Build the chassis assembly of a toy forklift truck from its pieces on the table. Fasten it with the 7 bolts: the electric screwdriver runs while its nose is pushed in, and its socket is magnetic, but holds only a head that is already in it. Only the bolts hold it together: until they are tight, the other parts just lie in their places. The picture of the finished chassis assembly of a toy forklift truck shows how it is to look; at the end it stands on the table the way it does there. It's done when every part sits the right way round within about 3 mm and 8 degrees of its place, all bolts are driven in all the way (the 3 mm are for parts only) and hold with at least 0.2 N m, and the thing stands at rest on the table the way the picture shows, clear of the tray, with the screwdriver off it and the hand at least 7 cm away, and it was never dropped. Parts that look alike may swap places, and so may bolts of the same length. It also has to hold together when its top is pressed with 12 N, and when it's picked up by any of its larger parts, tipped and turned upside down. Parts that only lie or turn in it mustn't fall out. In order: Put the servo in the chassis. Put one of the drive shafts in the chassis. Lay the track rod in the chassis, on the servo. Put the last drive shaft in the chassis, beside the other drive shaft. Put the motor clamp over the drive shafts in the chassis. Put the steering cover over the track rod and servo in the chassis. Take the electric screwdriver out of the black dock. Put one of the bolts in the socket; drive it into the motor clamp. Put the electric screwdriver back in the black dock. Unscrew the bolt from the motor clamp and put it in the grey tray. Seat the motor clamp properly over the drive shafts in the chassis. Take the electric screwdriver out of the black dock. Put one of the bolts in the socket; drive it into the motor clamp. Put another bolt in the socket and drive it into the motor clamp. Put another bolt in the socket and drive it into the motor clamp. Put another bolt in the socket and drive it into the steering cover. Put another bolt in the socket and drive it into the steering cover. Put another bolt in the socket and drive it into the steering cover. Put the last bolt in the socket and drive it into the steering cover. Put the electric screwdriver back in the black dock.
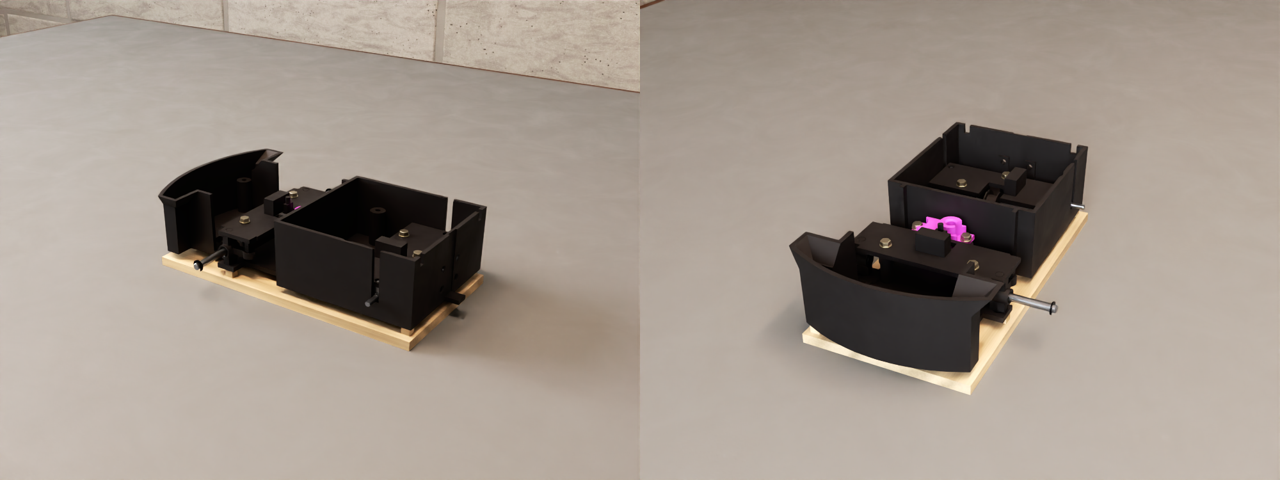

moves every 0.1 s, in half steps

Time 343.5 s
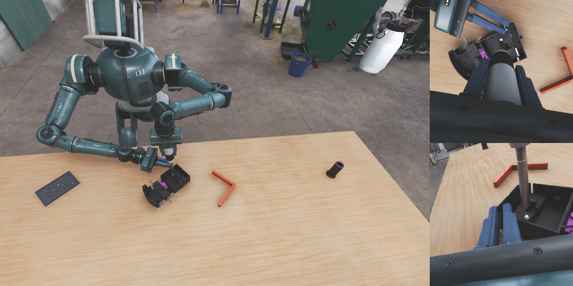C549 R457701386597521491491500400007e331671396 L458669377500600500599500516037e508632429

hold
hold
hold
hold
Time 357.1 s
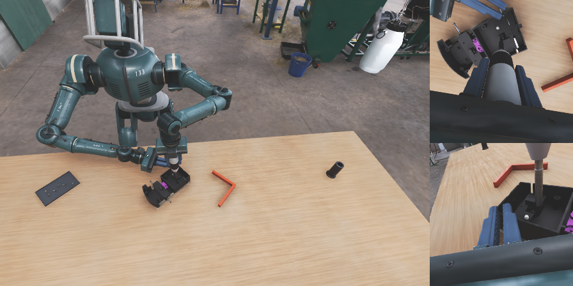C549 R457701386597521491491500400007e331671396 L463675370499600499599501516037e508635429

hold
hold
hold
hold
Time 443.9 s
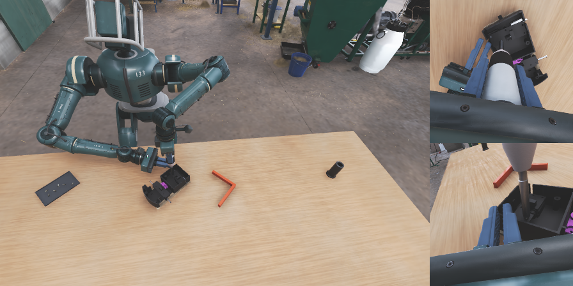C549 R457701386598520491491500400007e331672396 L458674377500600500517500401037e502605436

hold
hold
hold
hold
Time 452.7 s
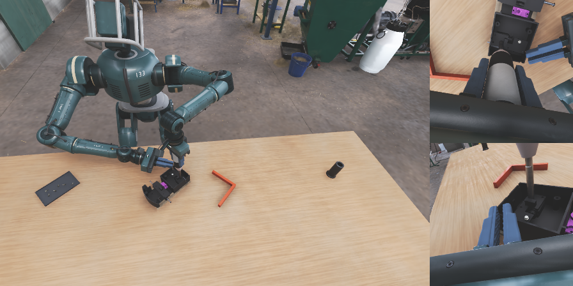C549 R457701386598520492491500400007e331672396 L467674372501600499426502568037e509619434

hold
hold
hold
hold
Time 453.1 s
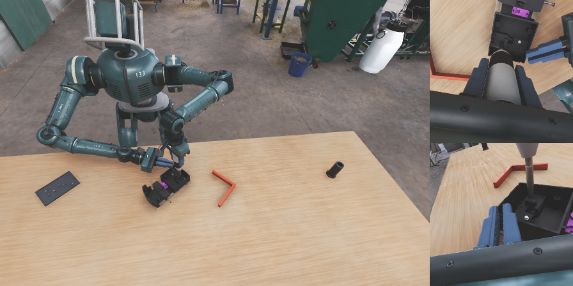C549 R457701386598520492491500400007e331672396 L467674372501600499426502568037e509619434

hold
hold
hold
hold
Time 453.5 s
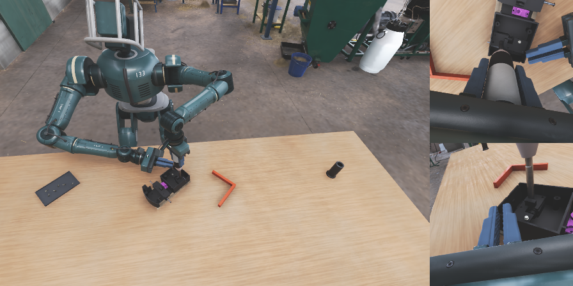C549 R457701386598520492491500400007e331672396 L467674372501600499426502568037e509619434

hold
hold
hold
hold
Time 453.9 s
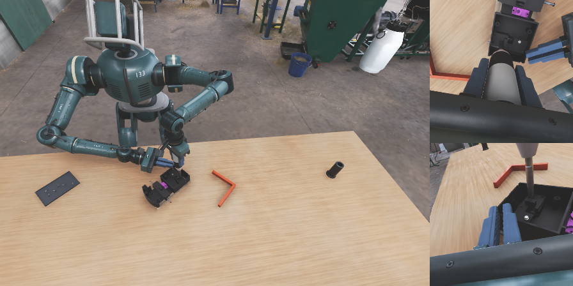C549 R457701386598520492491500400007e331672396 L467674372501600499426502568037e509619434

hold
hold
hold
hold
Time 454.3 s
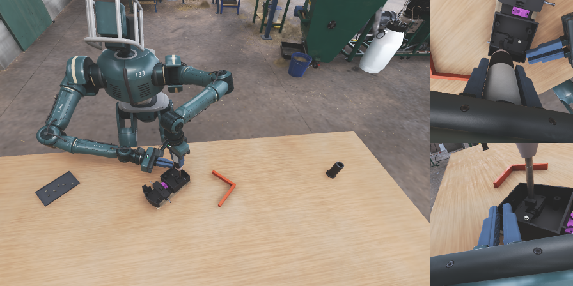C549 R457701386598520492491500400007e331672396 L467674372501600499426502568037e509619434

hold
hold
hold
hold
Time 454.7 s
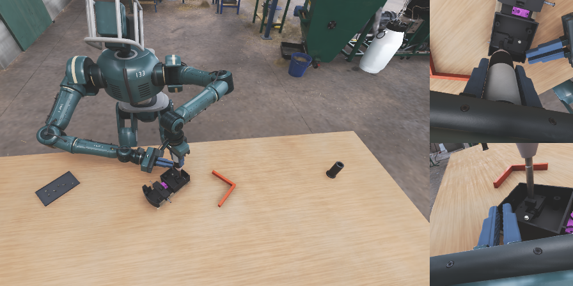C549 R457701386598520492491500400007e331672396 L467674372501600499426502568037e509619434

hold
hold
hold
hold
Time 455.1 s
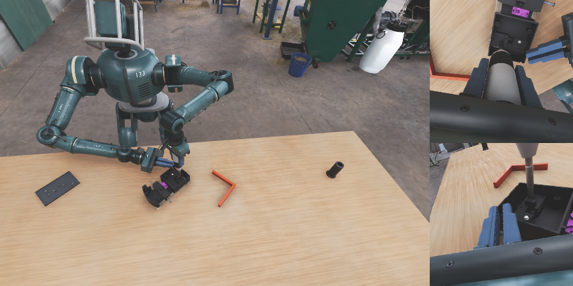C549 R457701386598520492491500400007e331672396 L467674372501600499426502568037e509619434

hold
hold
hold
hold
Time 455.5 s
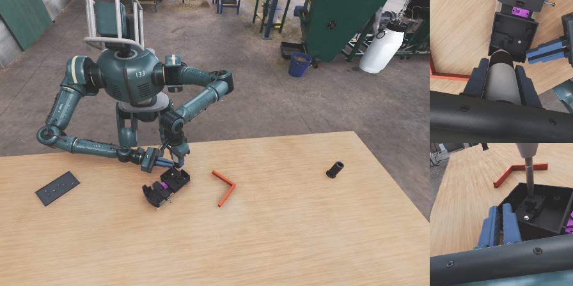C549 R457701386598520492491500400007e331672396 L467674372501600499426502568037e509619434

hold
hold
hold
hold
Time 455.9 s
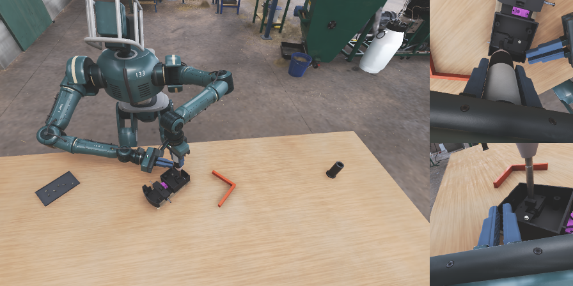C549 R457701386598520492491500400007e331672396 L467674372501600499426502568037e509619434

hold
hold
L496498505
R497512499
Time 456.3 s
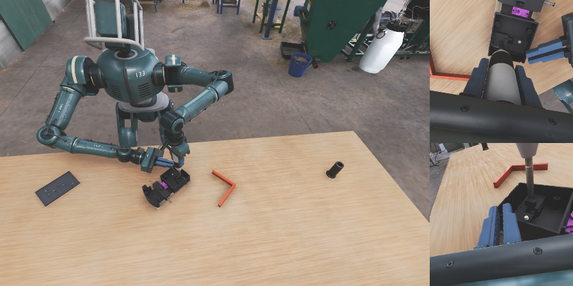C549 R457701386598520492491500400007e331672396 L467674372502600498426502568037e509619434

L494498505
R499514498 L495498507
hold
hold
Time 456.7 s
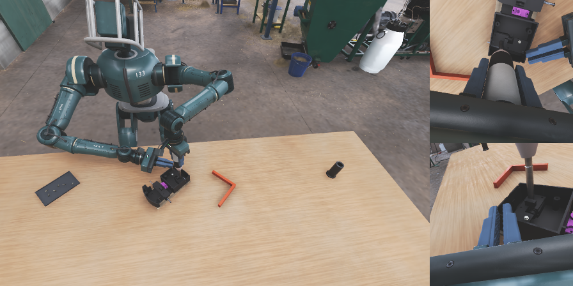C549 R457701386598520492491500400007e331673396 L467674372502600498426503568037e509619435

L495498507
hold
L496498509
hold
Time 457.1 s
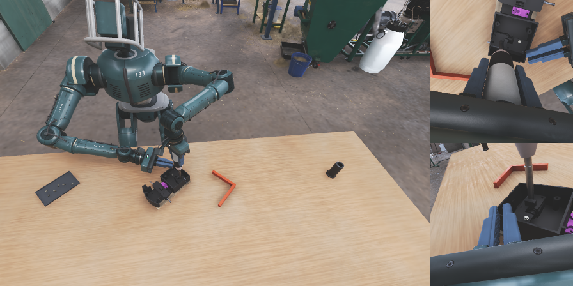C549 R457701386598520492491500400007e331673396 L467674373502600497426503568037e509619435

L497500508
L497500508
hold
L497500508
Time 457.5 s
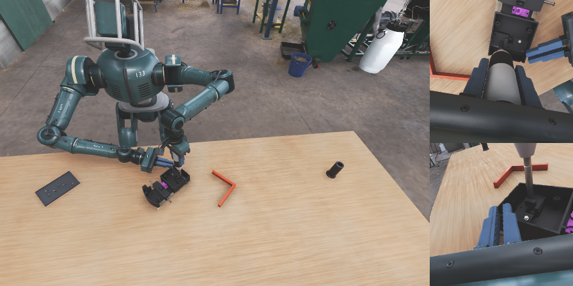C549 R457701386598520492491500400007e331673396 L467674373502600497426503568037e510619435

hold
hold
hold
hold
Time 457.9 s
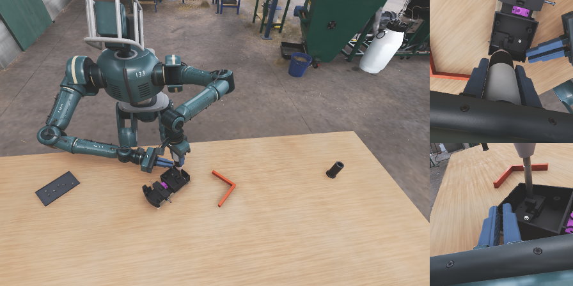C549 R457701386598520492491500400007e331673396 L467674373502600497426503568037e510619436

hold
hold
hold
hold
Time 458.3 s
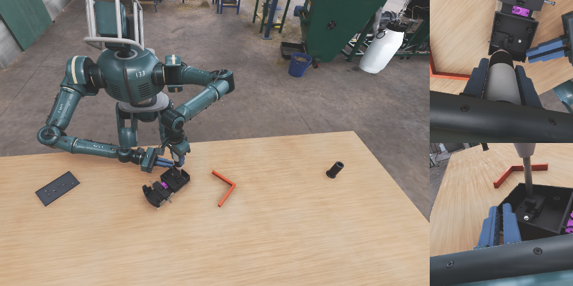C549 R457701386598520492491500400007e331673396 L467674373502600497426503568037e510619436

hold
hold
hold
hold
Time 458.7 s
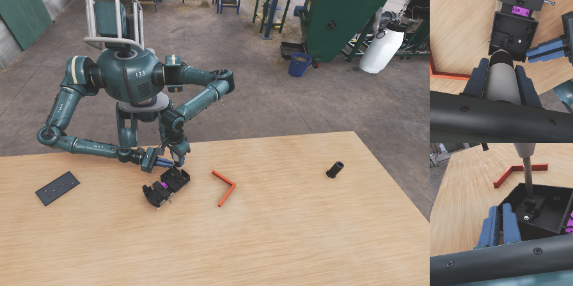C549 R457701386598520492491500400007e331673396 L467674373502600497426503568037e510619436

hold
hold
hold
hold
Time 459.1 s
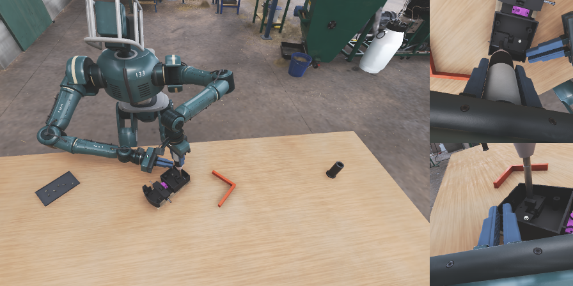C549 R457701386598520492491500400007e331673396 L467674373502600497426503568037e510619436

hold
hold
hold
hold
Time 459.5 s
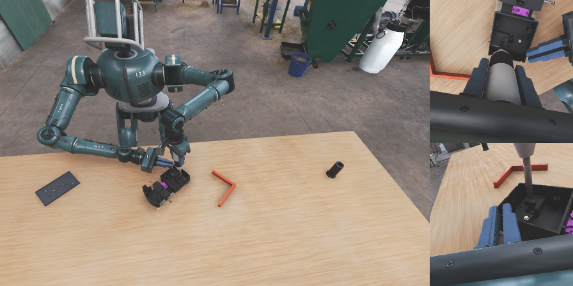C549 R457701386598520492491500400007e331673396 L467674373502600497426503568037e510619436

hold
hold
hold
hold
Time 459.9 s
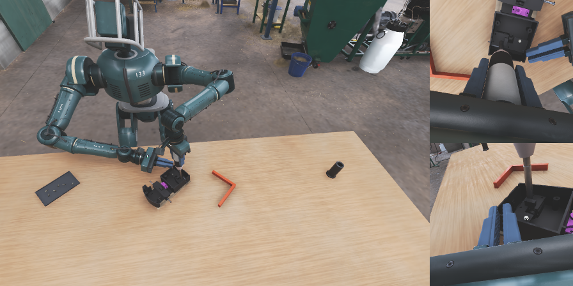C549 R457701386598520492491500400007e331673396 L467674373502600497426503568037e510619436

hold
hold
hold
hold
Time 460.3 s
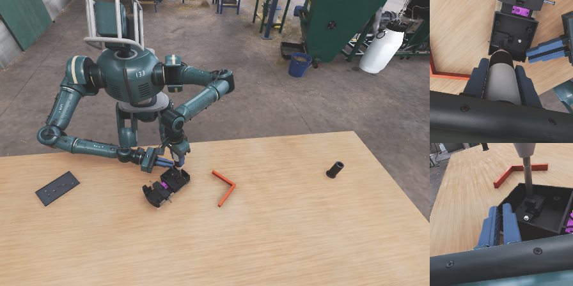C549 R457701386598520492491500400007e331673396 L467674373502600497426503568037e510619436

hold
hold
hold
hold
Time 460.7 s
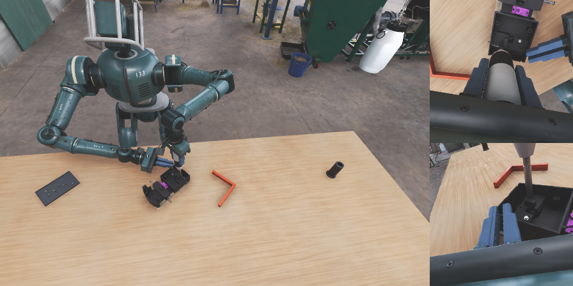C549 R457701386598520492492500400007e331673396 L467674373502600497426503568037e510619436

hold
hold
hold
hold
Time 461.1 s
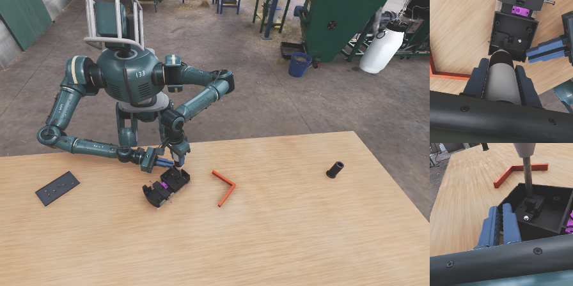C549 R457701386598520492492500400007e331673396 L467674373502600497426503568037e510619436

hold
hold
hold
hold
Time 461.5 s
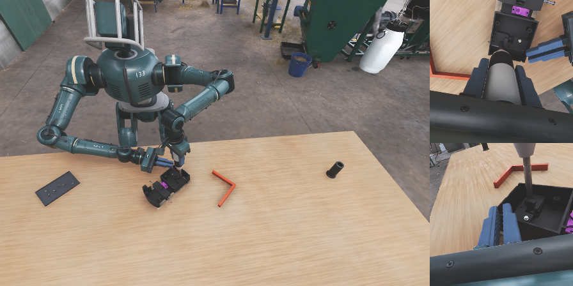C549 R457701386598520492492500400007e331673396 L467674373502600497426503568037e510619436

hold
hold
hold
hold
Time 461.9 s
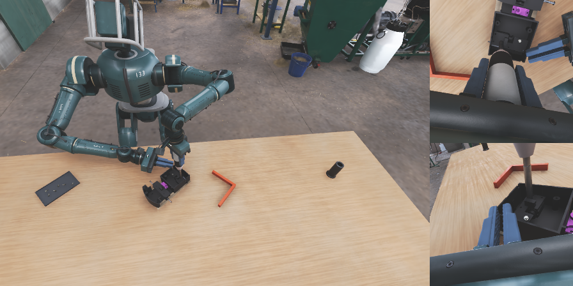C549 R457701386598520492492500400007e331673396 L467674373502600497426503568037e510619435

hold
hold
hold
hold
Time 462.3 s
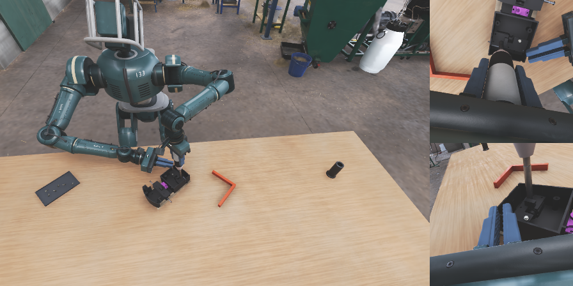C549 R457701386598520492492500400007e331673396 L467674373502600497426503568037e510619435

hold
L497500504
L498500501
L500500500
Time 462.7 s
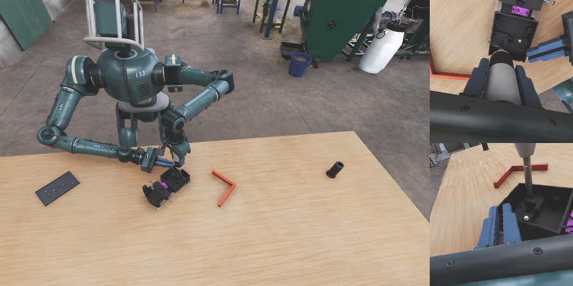C549 R457701386598520492492500400007e331673396 L467674373501600498426502568037e510619435

L501500497
R498512496 L503500496
R498508496 L503500496
R498506496 L504496495e498494501
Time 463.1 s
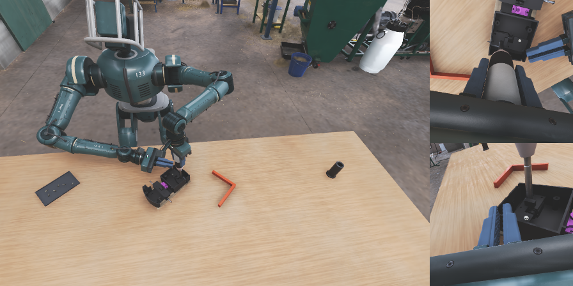C549 R457701386598520492492500400007e331672396 L468674372500600501427499568037e509620435

R498502496 L503490494
R499500498 L500484496
R497498499 L499484498
L500488500
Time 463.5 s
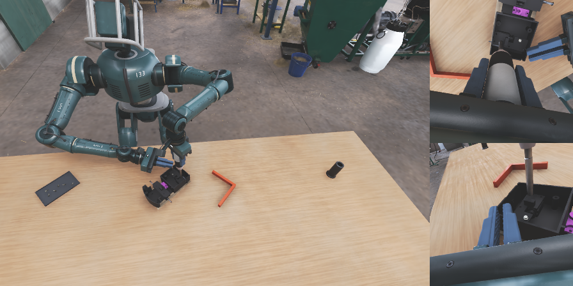C549 R457700386597521492491500400007e331671395 L468672371500600501426499568037e508618434

hold
hold
hold
hold
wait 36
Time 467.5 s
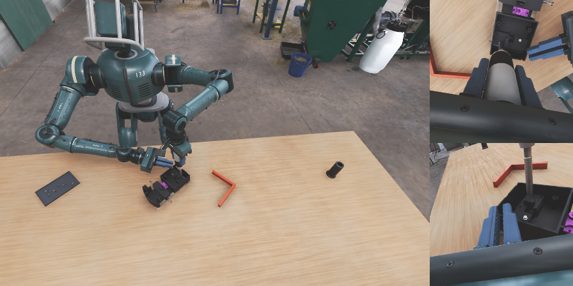C549 R457700386597521492491500400007e331670395 L468672371500600500426499568037e508618434

Re503492496
hold
Re505484493
Re507478492
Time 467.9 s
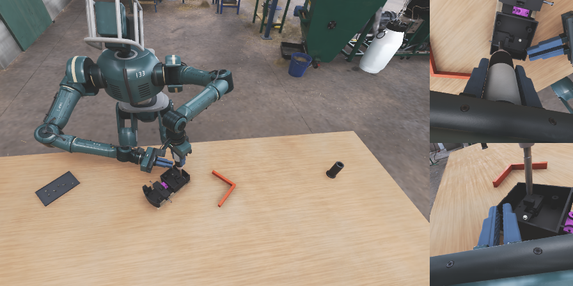C549 R457700385597521491491500400007e331668394 L468672371500600501426499568037e508618434

Re509474491
Re511472490
Re514466488
Re518456486
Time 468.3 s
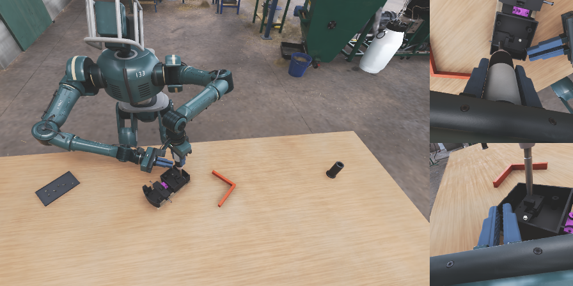C549 R457700386597521492491500400007e333662392 L468672371500600501426499568037e508618434

Re524444485
Re534436487
Re542430490
Re549426495
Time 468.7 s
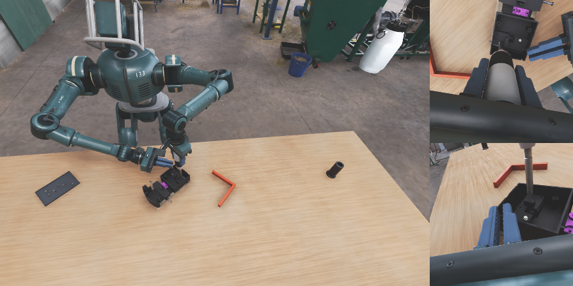C549 R457700386597521492491500400007e340649389 L468672371500600500426499568037e508618434

R494494501e538432499 L500488500e499494503
R480484501e509448500 L500472500
R459484503501502506500 L501456502
R438476503500502513500 L502434499
